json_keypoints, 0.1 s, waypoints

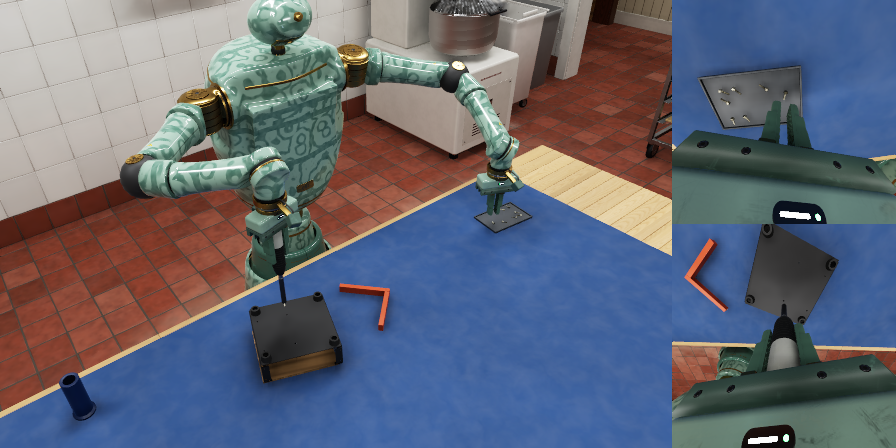R 509 -296 255, 0 0 -100, 26 -96 0, 30. L 509 429 47, 0 0 -100, -44 -90 0, 11. Base. Camera 1365 -722 1008, -67 46 -59, 59 81 -5
{"right": {"points": [509.0, -296.3, 375.3, 502.5, -272.4, 255.2, 515.7, -320.5, 255.3]}, "left": {"points": [508.8, 429.3, 166.8, 502.0, 415.5, 46.8, 515.5, 443.1, 46.8]}, "base": [0.0, 0.0, 0.000]}

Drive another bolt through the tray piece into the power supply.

{"right": {"points": [509.5, -296.2, 369.4, 507.0, -286.6, 249.4, 512.3, -306.0, 249.4]}, "left": {"points": [507.5, 430.2, 161.3, 501.9, 415.9, 41.3, 515.4, 443.5, 41.3]}, "base": [-0.1, -0.6, 0.000]}
